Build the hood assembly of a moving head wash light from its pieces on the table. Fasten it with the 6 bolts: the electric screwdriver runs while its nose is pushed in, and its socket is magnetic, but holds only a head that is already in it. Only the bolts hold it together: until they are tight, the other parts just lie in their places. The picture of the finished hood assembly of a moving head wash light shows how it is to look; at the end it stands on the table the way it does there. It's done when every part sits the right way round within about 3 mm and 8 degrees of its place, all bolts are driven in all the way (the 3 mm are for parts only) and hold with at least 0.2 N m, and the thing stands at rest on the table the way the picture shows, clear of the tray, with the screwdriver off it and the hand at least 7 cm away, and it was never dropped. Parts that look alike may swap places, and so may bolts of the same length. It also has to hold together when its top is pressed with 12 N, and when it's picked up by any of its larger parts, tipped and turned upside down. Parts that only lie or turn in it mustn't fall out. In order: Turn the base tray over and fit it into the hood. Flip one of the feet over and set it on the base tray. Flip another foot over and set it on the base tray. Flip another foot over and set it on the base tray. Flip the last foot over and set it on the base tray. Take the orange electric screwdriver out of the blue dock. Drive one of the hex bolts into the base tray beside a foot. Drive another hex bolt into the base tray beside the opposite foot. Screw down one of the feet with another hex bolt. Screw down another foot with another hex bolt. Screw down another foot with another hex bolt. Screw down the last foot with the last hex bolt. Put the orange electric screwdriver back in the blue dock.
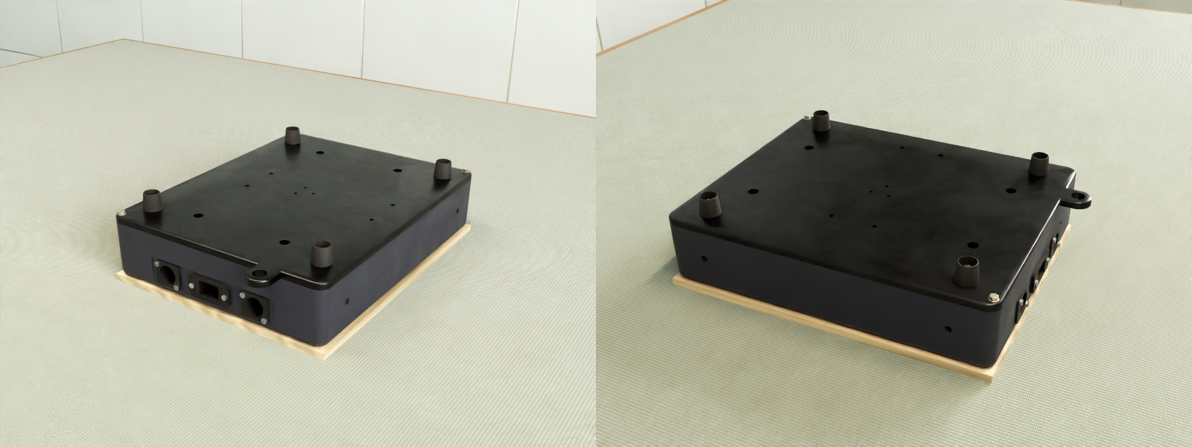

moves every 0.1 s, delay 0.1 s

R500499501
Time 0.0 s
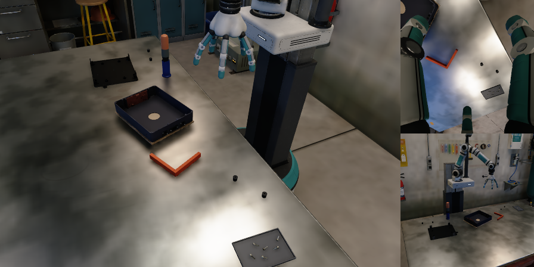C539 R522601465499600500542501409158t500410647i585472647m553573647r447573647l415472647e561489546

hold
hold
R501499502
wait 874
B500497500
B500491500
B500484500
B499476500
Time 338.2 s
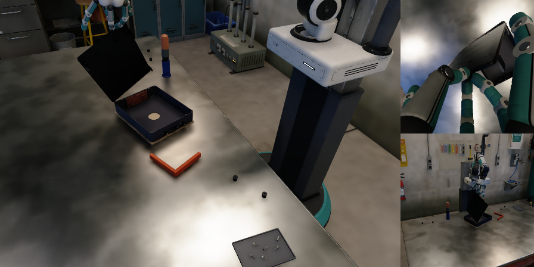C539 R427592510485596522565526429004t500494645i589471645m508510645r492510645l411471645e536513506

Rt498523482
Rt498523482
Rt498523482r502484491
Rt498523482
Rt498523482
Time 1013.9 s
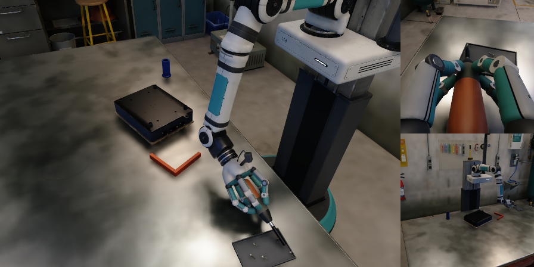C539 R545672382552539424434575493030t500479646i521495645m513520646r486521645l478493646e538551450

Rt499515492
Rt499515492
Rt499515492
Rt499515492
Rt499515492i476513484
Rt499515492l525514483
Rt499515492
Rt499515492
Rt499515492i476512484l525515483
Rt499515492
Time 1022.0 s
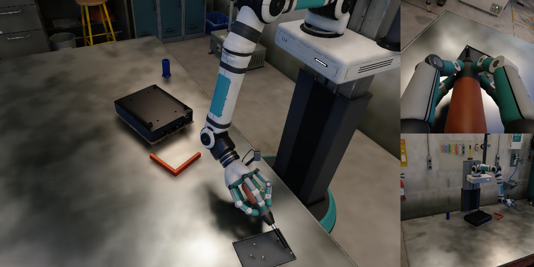C539 R546671380552539424426564482030t500479646i521495646m513520646r486521645l477494646e539550449

R496496506509507487500t499515492
R498497504505504493500t499515492m479473477l527517480
Rt499515492
R500498501t499515492i478511486
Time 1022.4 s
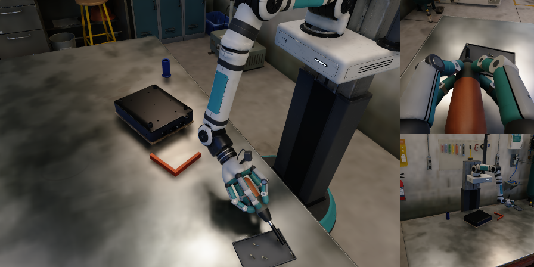C539 R544671382552540424433574494030t500479646i521494646m513520646r486521645l477494646e538549450

R500498501499500500500t499515492
Rt499515492
Rt499515492i478511486l527516480
Rt499515492
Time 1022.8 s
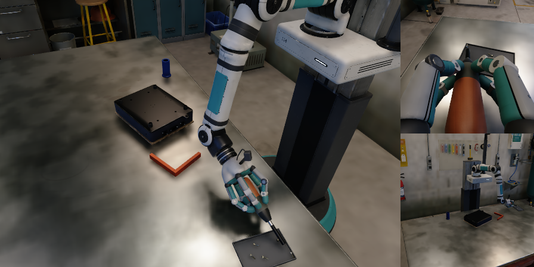C539 R544671382552539424433574493030t500479646i521494646m513520646r486521645l477494646e538549450

Rt499515492
Rt499515492
Rt499515492
Rt499515492
Rt499515492
Rt499515492
Rt499515492
Rt499515492
Rt499515492
Rt499515492
Rt499515492
Rt499515492l528516480
Rt499515492
Rt499515492
Rt499515491
Rt499515491
Rt499515491
Rt499515492r520472477
Rt499515492
Rt499515492
Rt499515492l528516479
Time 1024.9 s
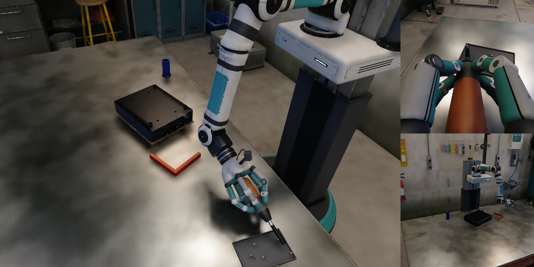C539 R544671382552539424433574493030t500479646i521494646m513520646r486521645l477494646e538549450

Rt499515492
Rt499515492
Rt499515492
Rt499515492
Rt499515492
Rt499515492
Rt499515492
Rt499515492m478474477
Rt499515492
Rt499515492
Rt499515492i479510486
Rt499515492
Rt499515492
Rt499515492
Rt499515492
Rt498515492
Rt498515492
Rt498515492
Rt498515492
Rt498515492
Rt498515492
Rt498515492i479510487
Rt498515492
Rt498515492
Rt498515492
Rt498515492
Rt498515492
Rt498515492
Rt498515492
Rt498515492
Rt498515492
Rt498515492
Rt498515492
Rt498515492l528515479
Rt498515492
Rt498515492
R501498501t498515492l528515480
R502499500501500500500t498515492
R503500500501499501500t498515492
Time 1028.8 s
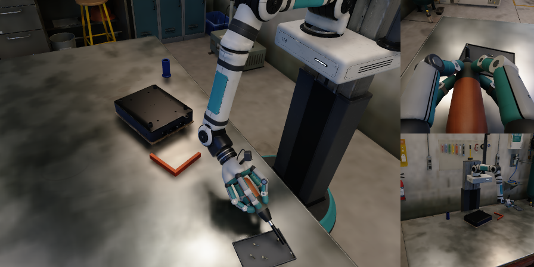C539 R544671381552539424433574493030t500479646i521494646m513520646r486521645l477494646e538549450

R503501500t498515492
Rt498515492r520472477
Rt498515492
Rt498515492m479474478
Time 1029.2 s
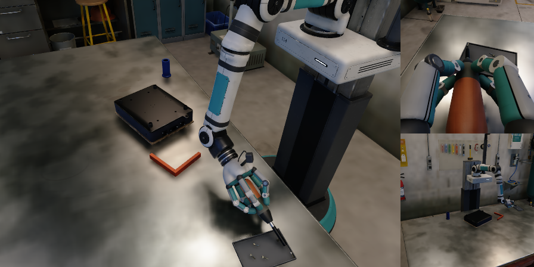C539 R545671381552540425433574493030t500479646i521494646m513520646r486521645l477494646e538550450

Rt498515492
Rt498515492
Rt498515492
Rt498515492
Rt498515492l528516479
Rt498515492
Rt498515492
Rt498515492
Rt498515492
Rt498515492
Rt498515492
Rt498515492
Rt498515492
Rt498515492
Rt498515492
Rt498515492i479509487
Rt498515492
Rt498515492l528515479
Rt498515492
Rt498515492i479510487
Rt498515492
Rt498515492
Rt498515492
Rt498515492
Rt498515492
Rt498515492
Rt498515492
Rt498515492
Rt498515492
R502499499t498515492
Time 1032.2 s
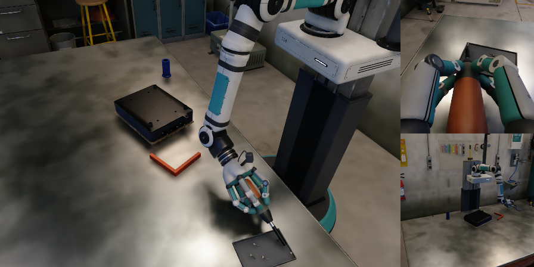C539 R545671381552540425433574493030t500479646i521494646m513520646r486521645l477494646e538550450

R503500497t498515492
R504502495t498515492
R504502495t498515492
R504502496t498515492
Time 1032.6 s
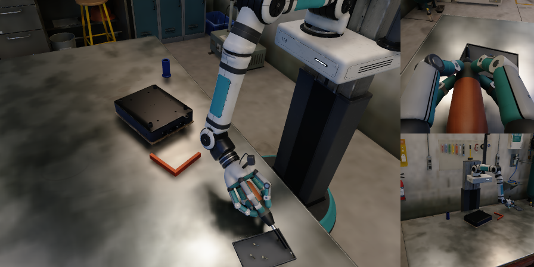C539 R547673379552540425433574493030t500479646i521494646m513520646r486521645l477494646e539551448

R504501497500500500500t498515492
R505500498t498515492
R504498498t498515492
R503498498501501499500t498515492l529515479
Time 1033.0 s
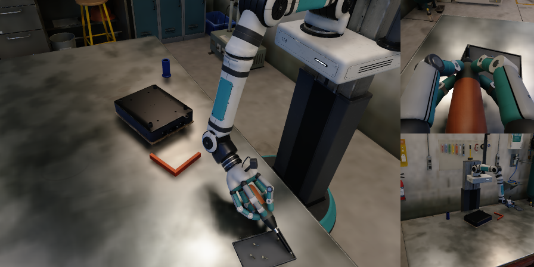C539 R548674377552540425433574493030t500479646i521494646m513520646r486521645l477494646e540552447

R502498498503502497500t498515492
R502499499507505490500t498515492
R501500499512509482500t498515492
R501500499516512477500t498515492
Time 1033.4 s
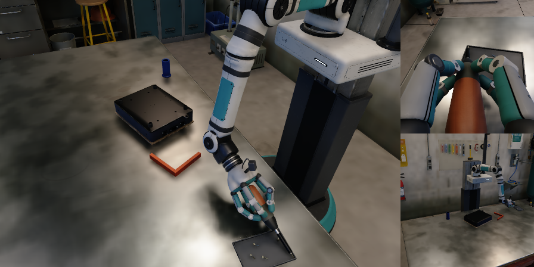C539 R548673377552540425441581502030t500479646i521494646m513520646r486521645l477494646e541551446

R501498500517513475500t498515492
R502498500512510482500t498515492
Rt498515492r519472477
R502499501497497505500t498515493
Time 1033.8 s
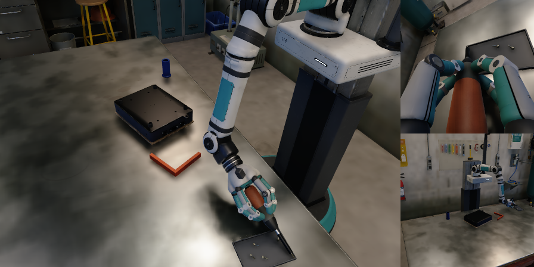C539 R548673376551540424468591527030t500479646i521494646m513520646r486521645l478494646e541552446

R502499500489491517500t498515493m478475478
R501499500485487524500t498515492
R502499500484486525500t498515492l528515480
R502499500483486526500t498515492
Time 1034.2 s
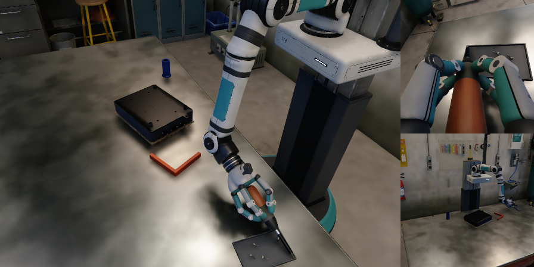C539 R548673376552540425444583506030t500479646i521495646m513520646r486520645l477494646e541552446

R502499500483486526500t498515492i479509487m479474478
R502499500483486526500t498515492
R502499500483486526500t498515492
R502500500485487523500t498515492
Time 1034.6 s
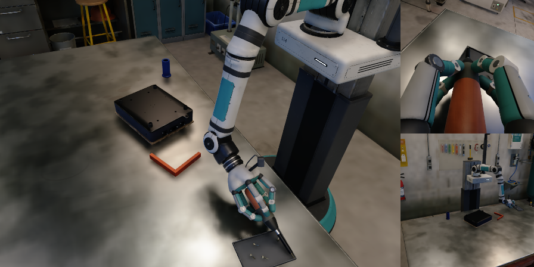C539 R549673376552540425419551471030t500479646i521495645m512520646r485520645l477493646e541552446

R502500500488490518500t498515492i479508488l528516479
R501498501493493511500t498515492r520473477
R500497503497497505500t498515492
R499495503500500500500t498515492m480474478
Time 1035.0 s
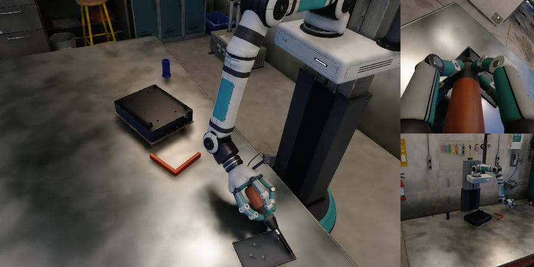C539 R549673377553541425415532458030t500478646i521494646m513520646r486520645l477494646e541551446

R498494504503502496500t498515492
R496493506507505490500t498515492
R495493507511509484500t498515492i479509487
R494494508513511480500t498516492l529516478
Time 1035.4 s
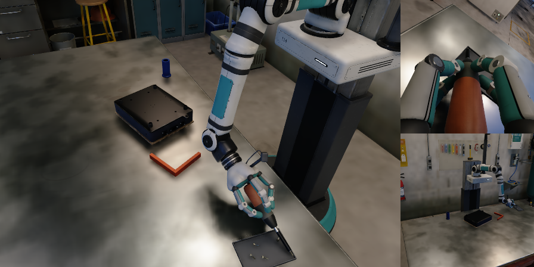C539 R547671378552541425418547468030t500478646i521494646m513519646r486520645l477494646e540550448

R493494508514511480500t498516492
R494495508512510482500t498516491l529515478
R495496507510508485500t498516491
R497497505506505490500t498516491
